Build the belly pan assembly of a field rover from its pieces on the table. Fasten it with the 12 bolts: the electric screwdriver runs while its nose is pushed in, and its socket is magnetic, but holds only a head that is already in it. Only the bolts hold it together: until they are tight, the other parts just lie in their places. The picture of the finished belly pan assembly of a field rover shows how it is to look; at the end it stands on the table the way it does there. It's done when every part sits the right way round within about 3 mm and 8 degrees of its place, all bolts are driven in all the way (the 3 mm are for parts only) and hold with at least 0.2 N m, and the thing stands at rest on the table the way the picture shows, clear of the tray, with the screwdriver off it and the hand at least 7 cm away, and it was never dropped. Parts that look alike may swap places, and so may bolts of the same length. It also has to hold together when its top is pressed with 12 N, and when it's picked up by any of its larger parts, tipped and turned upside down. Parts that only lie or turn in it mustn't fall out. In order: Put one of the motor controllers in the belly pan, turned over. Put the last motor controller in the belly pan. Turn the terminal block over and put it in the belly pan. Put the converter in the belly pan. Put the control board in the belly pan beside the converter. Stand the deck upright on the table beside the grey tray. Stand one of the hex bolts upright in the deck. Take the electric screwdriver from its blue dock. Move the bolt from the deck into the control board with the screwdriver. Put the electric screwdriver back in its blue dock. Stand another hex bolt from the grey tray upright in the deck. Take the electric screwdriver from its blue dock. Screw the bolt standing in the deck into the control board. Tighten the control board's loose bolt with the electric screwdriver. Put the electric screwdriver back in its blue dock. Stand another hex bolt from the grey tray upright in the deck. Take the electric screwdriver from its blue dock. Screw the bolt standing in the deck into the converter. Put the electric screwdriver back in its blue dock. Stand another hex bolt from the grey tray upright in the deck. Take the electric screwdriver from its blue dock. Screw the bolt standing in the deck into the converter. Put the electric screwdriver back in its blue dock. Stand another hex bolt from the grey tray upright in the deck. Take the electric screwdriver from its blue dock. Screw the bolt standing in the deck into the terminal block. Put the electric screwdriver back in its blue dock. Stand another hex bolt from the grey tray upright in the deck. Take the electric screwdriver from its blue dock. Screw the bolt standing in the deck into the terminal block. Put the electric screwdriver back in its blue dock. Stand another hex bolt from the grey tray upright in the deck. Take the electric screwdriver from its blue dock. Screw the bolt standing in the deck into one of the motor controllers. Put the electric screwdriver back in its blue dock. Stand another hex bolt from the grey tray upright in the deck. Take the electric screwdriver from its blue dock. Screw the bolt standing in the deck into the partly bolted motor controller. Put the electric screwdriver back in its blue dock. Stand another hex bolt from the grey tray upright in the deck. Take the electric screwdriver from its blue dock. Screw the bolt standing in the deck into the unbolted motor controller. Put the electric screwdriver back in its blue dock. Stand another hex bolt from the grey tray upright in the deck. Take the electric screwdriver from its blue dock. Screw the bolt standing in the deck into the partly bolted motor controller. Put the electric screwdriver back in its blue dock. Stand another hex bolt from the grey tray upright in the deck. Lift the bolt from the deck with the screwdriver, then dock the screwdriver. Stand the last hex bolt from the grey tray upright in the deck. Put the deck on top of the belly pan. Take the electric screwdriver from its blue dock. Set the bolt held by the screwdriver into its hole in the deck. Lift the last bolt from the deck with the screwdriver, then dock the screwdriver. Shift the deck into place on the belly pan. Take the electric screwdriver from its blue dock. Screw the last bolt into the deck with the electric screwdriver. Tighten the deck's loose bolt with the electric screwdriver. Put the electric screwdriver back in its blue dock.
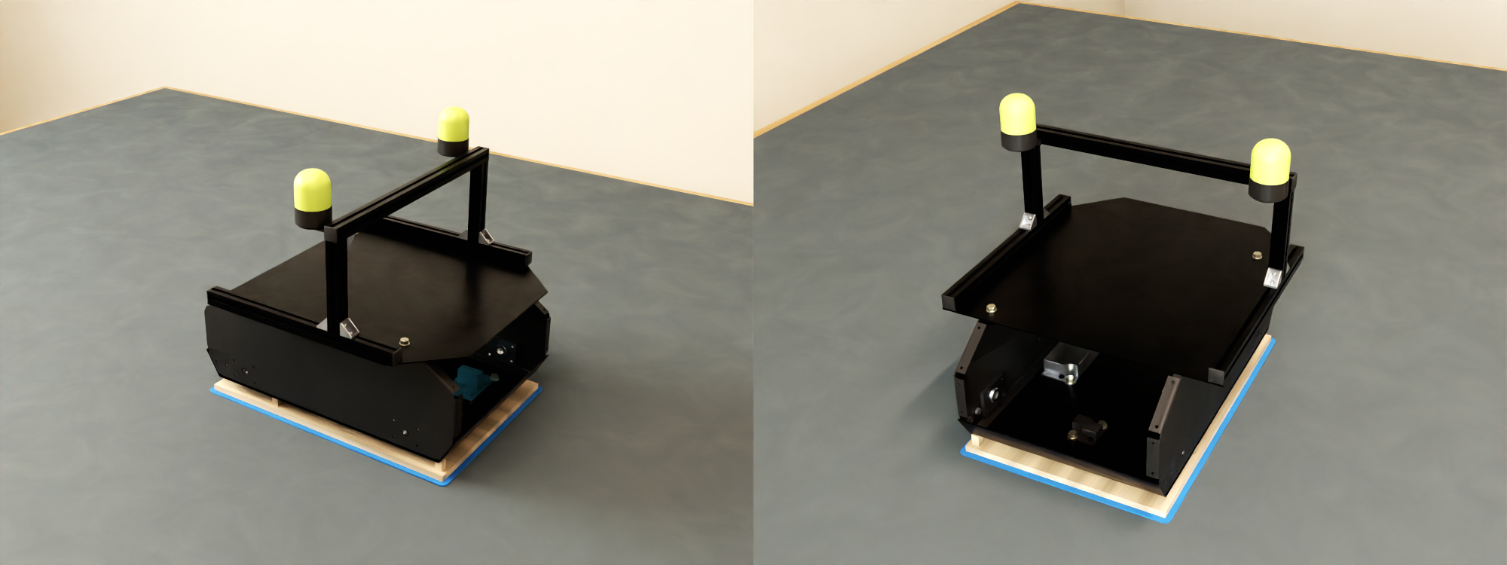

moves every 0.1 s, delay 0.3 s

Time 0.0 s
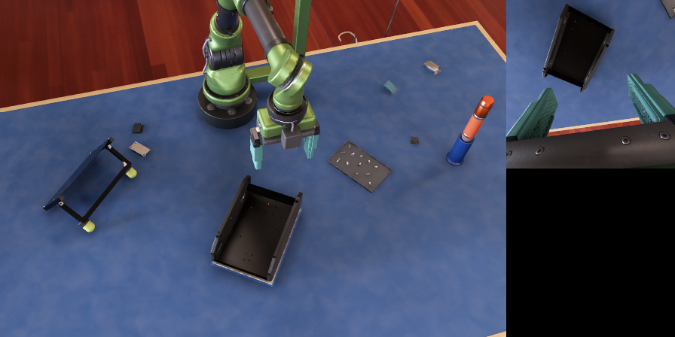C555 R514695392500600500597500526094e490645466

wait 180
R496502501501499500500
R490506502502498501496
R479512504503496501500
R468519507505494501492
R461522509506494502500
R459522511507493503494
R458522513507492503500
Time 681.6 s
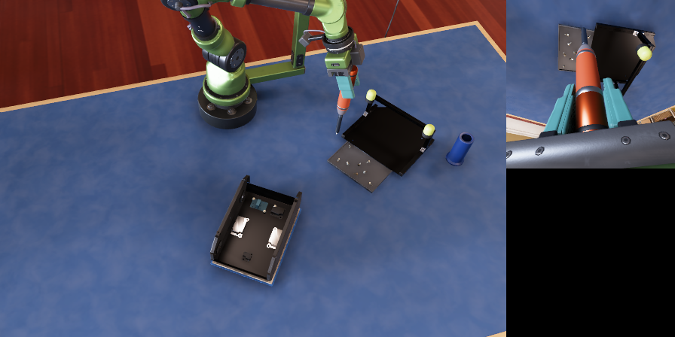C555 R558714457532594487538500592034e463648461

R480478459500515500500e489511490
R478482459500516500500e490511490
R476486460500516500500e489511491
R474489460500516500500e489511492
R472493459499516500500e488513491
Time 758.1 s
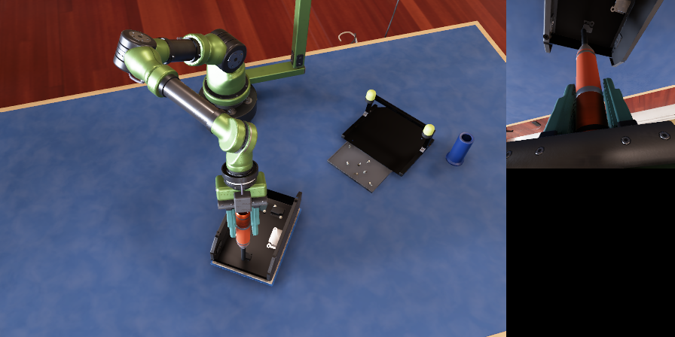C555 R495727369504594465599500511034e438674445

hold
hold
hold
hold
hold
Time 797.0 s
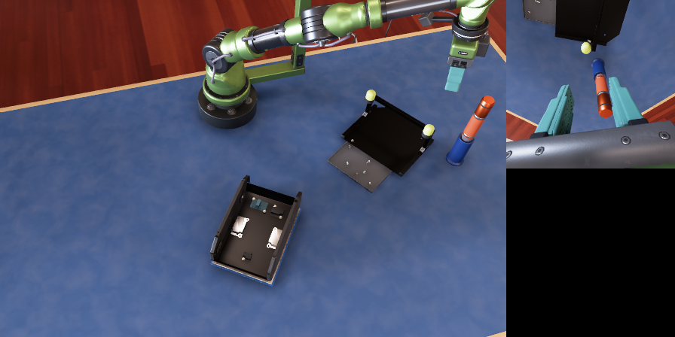C555 R616702451513599495535500594051e535670462

R521509495498498494500
R511505498499499497500
hold
hold
R500501500
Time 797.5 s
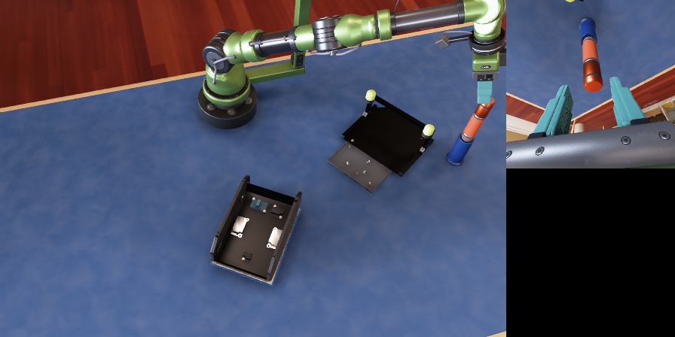C555 R633707447532594490529500596051e542678464

hold
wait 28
R502507499
R506517499e501509492
R509528498
R511535497
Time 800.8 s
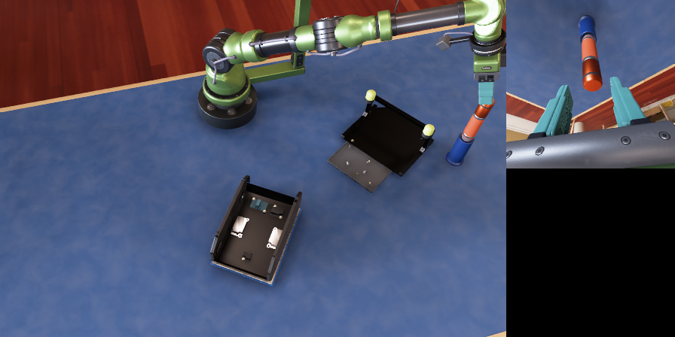C555 R633707447532594490529500596051e542679464

R510535497
R507530497
R504522498
R501514500
R500508501
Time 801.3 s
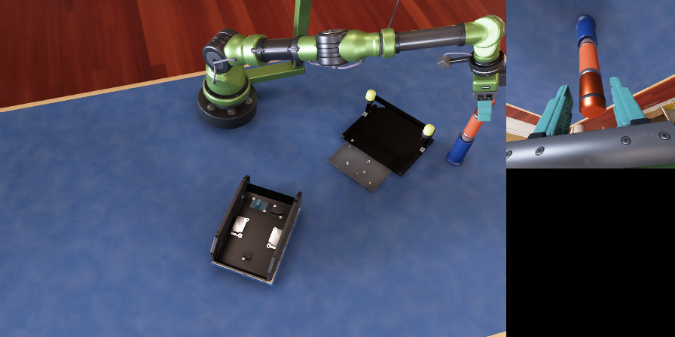C555 R638722446532594490529500596051e544686461

hold
hold
R500500500500500500460
R500500500500500500460
R500500500500500500460
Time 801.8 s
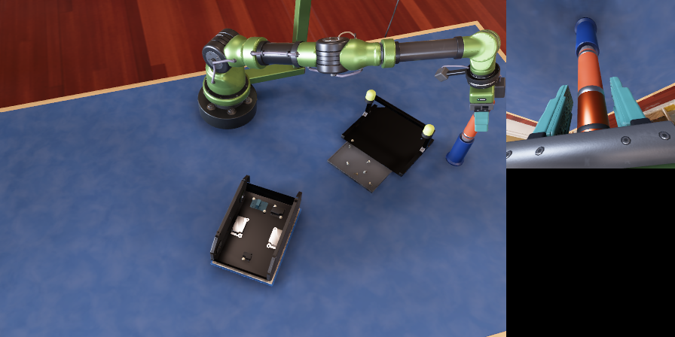C555 R639730446532594490529500596051e544688458

hold
hold
R500499500500500500463
hold
hold
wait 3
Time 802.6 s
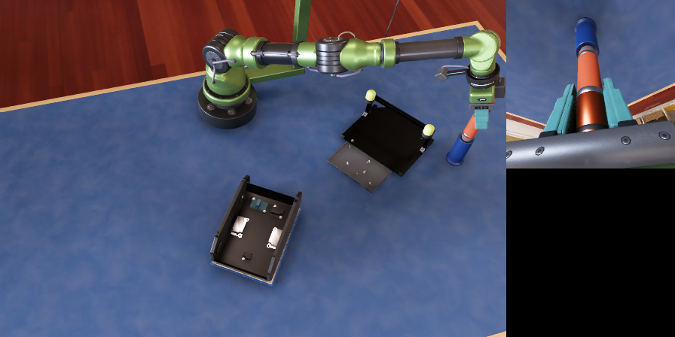C555 R639730446532594490529500596035e544688458

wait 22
R500498500
R500495500
R499490500
R499485501499500499500
R499479501499500498500
R497476501499500497500
R495473501498500496500
R494472502498500495500e485485490
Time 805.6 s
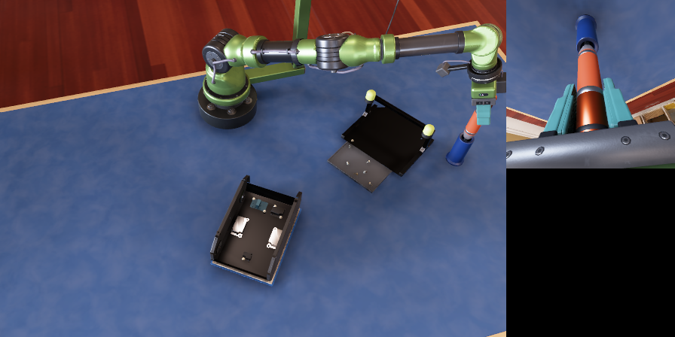C555 R639725446533594489529501596035e544687459

R493470503499500495500
R494470503500500497500
R490474507500500498500
R481481513499501497500
R473489519499502496500
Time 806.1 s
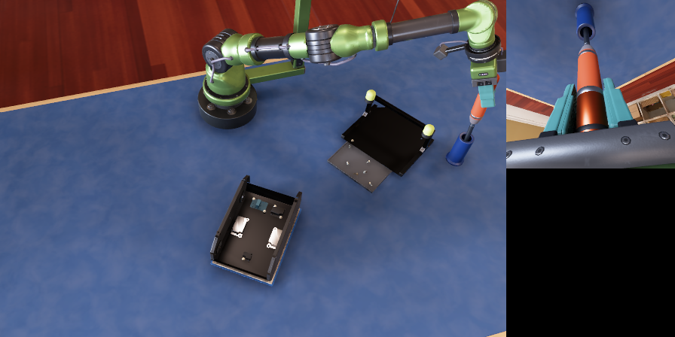C555 R636710447541590487529501596035e538679457

R466497525500503496500
R463501527500503496500e460481483
R463502526500502496500
R464501517500502497500
R464501505500501498500
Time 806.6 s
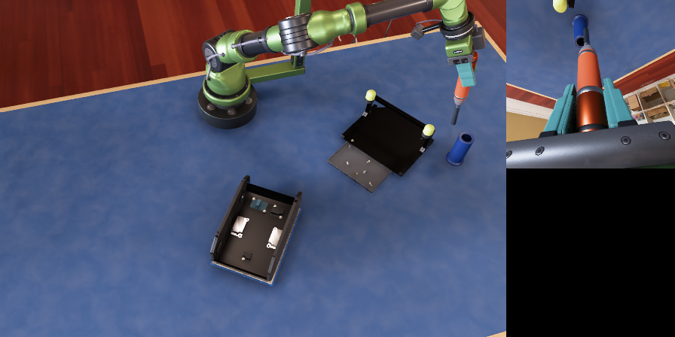C555 R622703457546587484532500595035e523667451

R464501494500501499500e464494488
R463502486
R460507486501500503500
R457512491502500506500
R455516496502500507500e467503491
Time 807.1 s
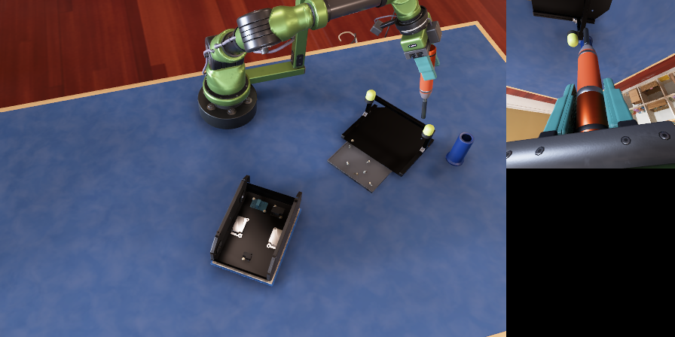C555 R602704461551584482535499594035e502660445

R453518500502500507500
R453518502502500507500
R455518504502500507500e470507494
R460518504502500507500
R467518503501500506500
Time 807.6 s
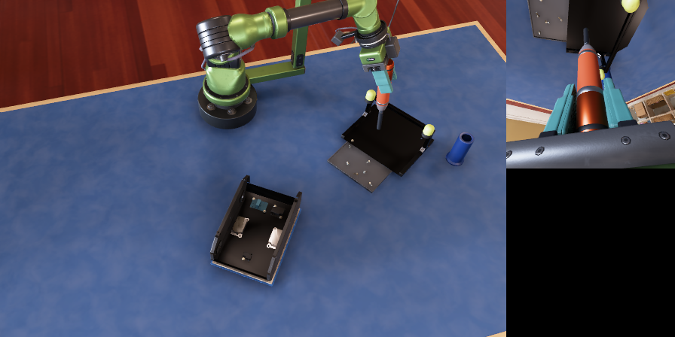C555 R577712458542590484535500594035e482661440

R478515501501499504500
R489510501
R495505500
R498502500
R500500500
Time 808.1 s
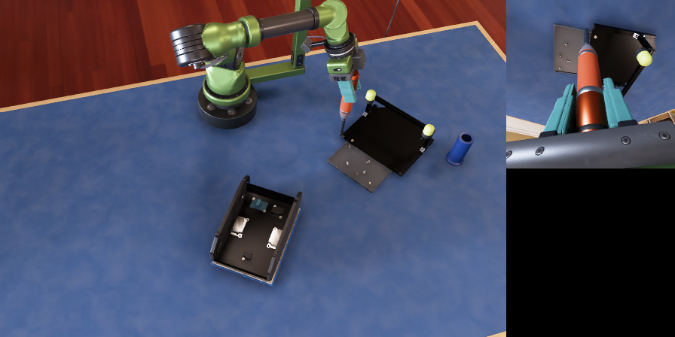C555 R560722459533593486535501594035e469664438

hold
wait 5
R502499500
R508501501
R515503501
R519504501
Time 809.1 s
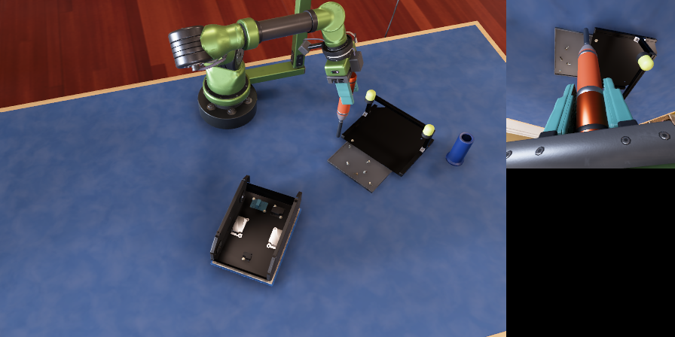C555 R559723459533594487535501594035e469664437

R519505502e522499499
R517506501
R512506500
R506504500
R502502501
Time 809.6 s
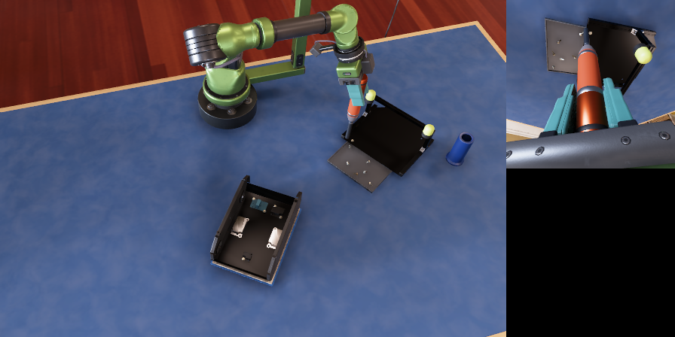C555 R567725460533594487535501594035e477663437

hold
hold
hold
hold
hold
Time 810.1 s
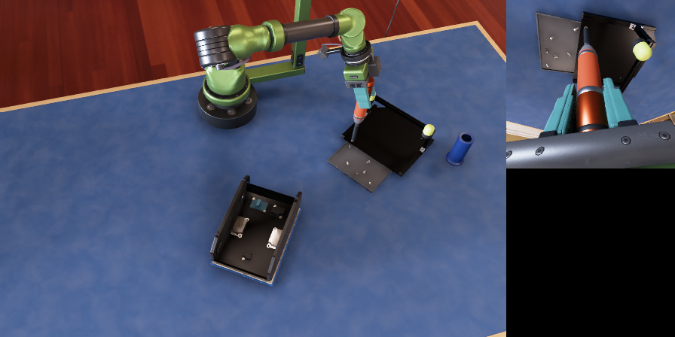C555 R571728460533594487535501594035e481663437

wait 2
R499500500
R499501500
R499502500
R499503500
R500502500
R500503500
R500504500
R500504500
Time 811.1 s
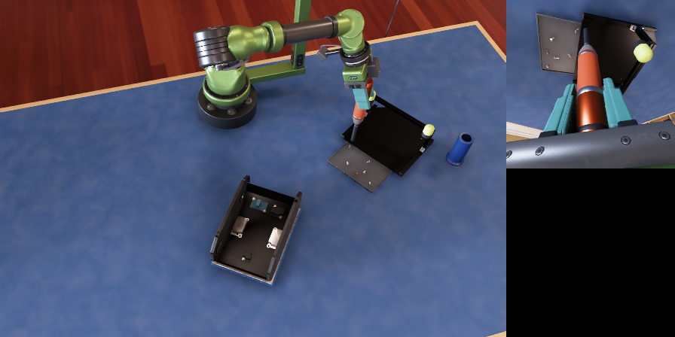C555 R570728460533593487534501594035e481664437

R500504500
hold
R501503499
hold
R500502500
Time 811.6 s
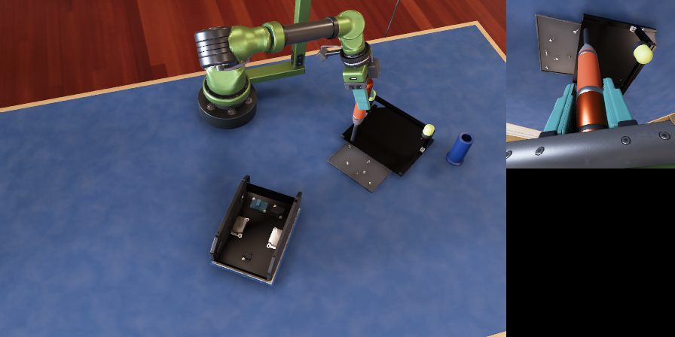C555 R570729460533594487534501594035e481664437

R499502500
hold
R498502500
hold
R499503499
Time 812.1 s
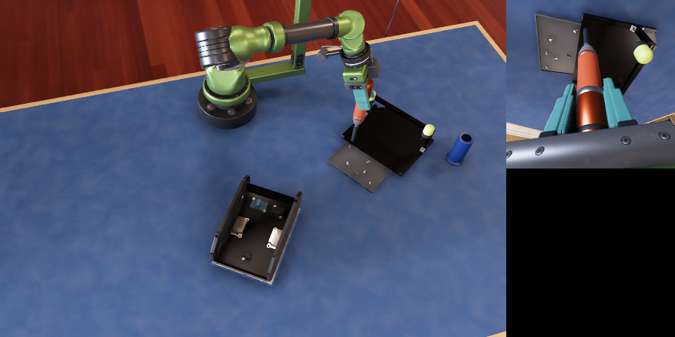C555 R570729460533593487534501594035e481664437

R500502498
hold
R499503499
R499503500
hold
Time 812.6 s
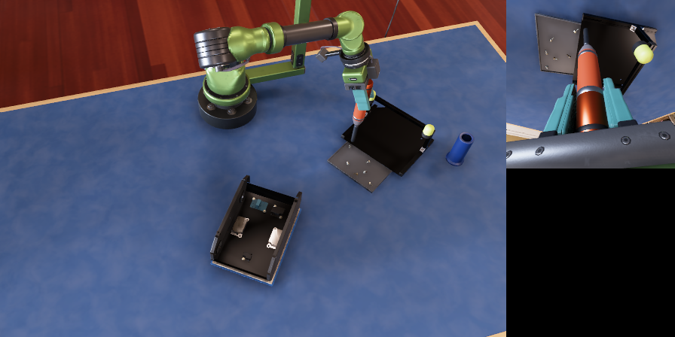C555 R570729460533593487534501594035e481664437

R500500500
R500497500
R499493500
R499489500
R493489500
